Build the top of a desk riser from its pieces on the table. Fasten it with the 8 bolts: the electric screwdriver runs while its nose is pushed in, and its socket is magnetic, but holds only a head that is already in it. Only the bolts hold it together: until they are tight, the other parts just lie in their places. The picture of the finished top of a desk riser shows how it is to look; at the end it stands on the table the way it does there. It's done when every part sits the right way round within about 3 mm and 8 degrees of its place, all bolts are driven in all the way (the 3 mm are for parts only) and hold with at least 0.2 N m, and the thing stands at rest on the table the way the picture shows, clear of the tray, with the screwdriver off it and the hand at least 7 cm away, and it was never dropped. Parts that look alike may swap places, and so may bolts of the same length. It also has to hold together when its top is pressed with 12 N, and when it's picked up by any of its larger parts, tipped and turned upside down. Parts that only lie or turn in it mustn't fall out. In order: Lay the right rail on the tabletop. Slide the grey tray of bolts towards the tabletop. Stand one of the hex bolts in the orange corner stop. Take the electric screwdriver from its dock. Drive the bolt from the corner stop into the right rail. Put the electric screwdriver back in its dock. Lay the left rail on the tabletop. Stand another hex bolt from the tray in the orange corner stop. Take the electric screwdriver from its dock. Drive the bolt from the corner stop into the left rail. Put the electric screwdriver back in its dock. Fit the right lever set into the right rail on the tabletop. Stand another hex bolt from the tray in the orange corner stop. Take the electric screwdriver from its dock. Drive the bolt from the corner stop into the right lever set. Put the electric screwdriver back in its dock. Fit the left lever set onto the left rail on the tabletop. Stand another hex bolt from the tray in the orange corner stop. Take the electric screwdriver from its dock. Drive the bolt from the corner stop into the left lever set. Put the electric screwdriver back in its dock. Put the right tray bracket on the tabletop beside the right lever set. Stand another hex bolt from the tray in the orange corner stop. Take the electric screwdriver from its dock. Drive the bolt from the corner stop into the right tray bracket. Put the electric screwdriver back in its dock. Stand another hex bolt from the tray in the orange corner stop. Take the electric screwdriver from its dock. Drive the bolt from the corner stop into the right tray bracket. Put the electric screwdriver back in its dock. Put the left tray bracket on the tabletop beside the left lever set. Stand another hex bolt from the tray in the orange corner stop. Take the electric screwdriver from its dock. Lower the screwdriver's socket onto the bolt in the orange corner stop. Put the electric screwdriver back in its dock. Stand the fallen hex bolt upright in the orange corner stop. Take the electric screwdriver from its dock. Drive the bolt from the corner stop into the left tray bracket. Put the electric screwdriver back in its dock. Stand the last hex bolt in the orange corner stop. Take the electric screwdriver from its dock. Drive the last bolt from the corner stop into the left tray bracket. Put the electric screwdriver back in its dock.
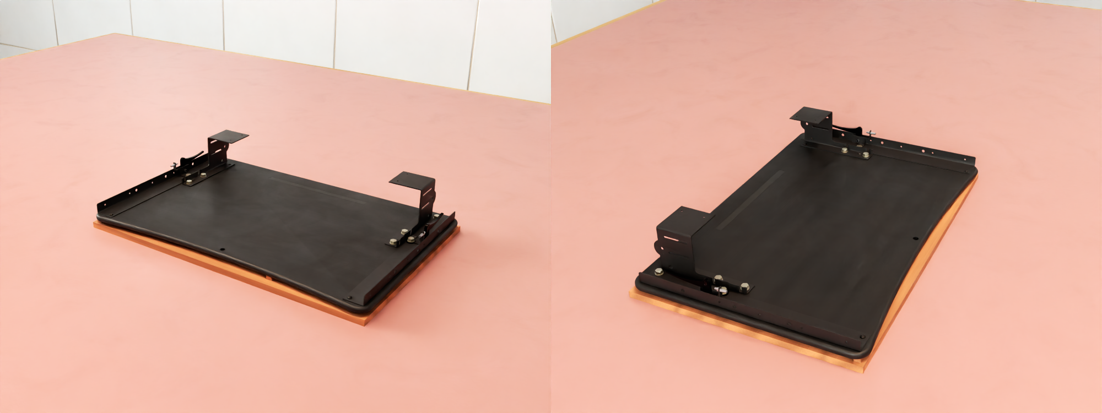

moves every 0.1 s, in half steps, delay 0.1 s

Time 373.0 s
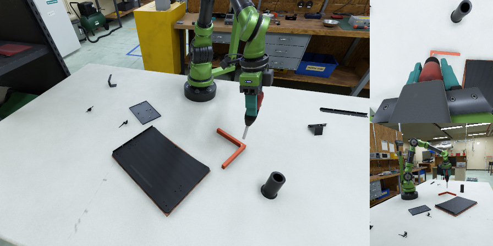C543 R549588355520597487447500415041e520505434

R498528499
R500524500
R499520502
R499512502
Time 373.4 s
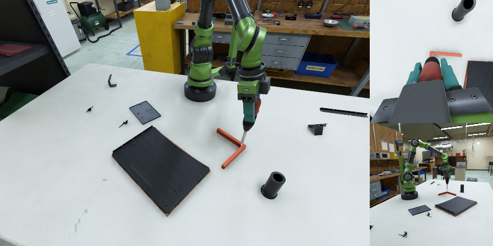C543 R549594355520597487447500415041e521506431

R500504500
hold
R500498500501500498500
hold
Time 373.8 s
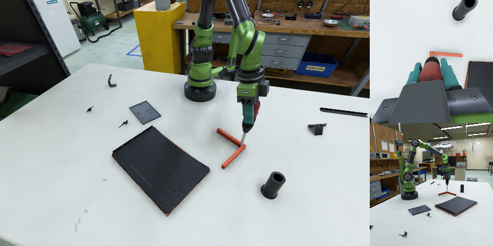C543 R549595355520597487447500415041e521506431

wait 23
R498498499
hold
R498500499
R500502500
R500504500
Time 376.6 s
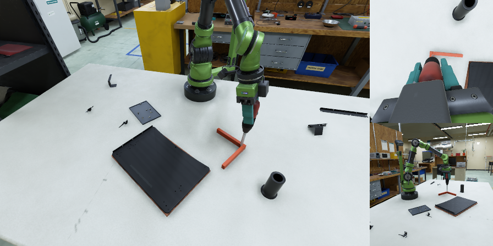C543 R548595355520597488447501416041e521506430

R500504500
hold
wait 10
R502502501
R503502502500506500500
